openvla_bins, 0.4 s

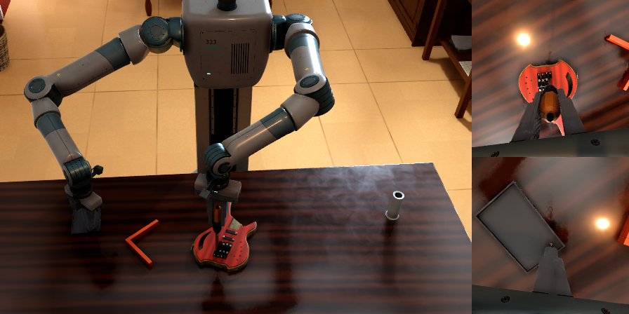R -490 231 1940, -2 72 69, 78 44 -44, 0. L -57 193 1772, -3 72 69, -97 -20 17, 27. Base. Camera 1547, 3 -72 -69

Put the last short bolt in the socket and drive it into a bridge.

128 128 128 128 128 128 1 127 131 128 128 128 128 0 128 128 128
